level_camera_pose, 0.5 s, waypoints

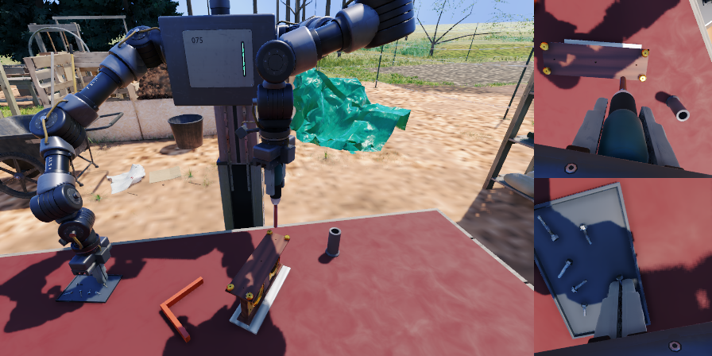R -523 650 562, 0 100 0, 5 0 100, 2. L 14 334 565, 0 100 0, 58 0 81, 35. Base. Camera 665, -1 48 88, 100 2 0
R369662390500600500505500600002 L504583391500600500558500581035 B500500500

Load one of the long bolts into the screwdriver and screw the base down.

R369661390499600500505500600000 L499583389500600500558500581025
